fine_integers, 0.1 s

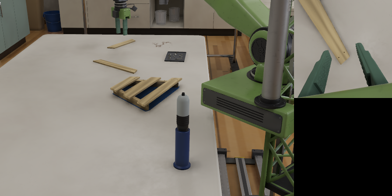R 1084 -132 831, -1 0 -100, -100 1 1, 50. Base. Camera -662 1166 1381, 70 -59 -39, -65 -76 -2
108441,-13180,83139,22118,-22249,-68,5022,0,0,0

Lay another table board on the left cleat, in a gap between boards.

110265,-14772,82339,23517,-20748,73,5022,2,2,-1
